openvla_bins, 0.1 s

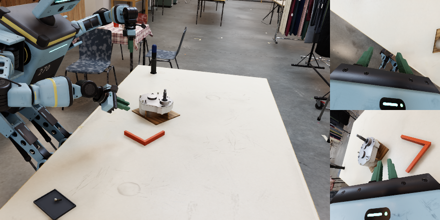R -170 -18 1272, 68 32 66, 16 81 -56, 15. L -211 -374 1763, -5 90 44, 24 44 -87, 64. Base. Camera 1446, 5 -90 -44

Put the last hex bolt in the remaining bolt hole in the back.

121 137 114 140 134 148 33 128 128 128 128 128 128 149 128 128 128
